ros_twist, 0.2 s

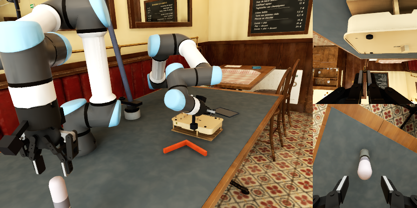R 474 -719 994, -1 1 -100, -89 -45 1, 61. L 524 -11 892, 11 88 -45, -99 12 0, 6. Camera 913 -887 1257, -59 74 -32, 79 61 -6

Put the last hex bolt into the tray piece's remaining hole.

right_twist: {linear: {x: 0.001, y: 0.002, z: 0.000}, angular: {x: 0.00, y: 0.00, z: 0.00}}
right_gripper: {position: 0.061}
left_twist: {linear: {x: 0.031, y: -0.110, z: -0.068}, angular: {x: 0.33, y: -0.04, z: 0.09}}
left_gripper: {position: 0.000}
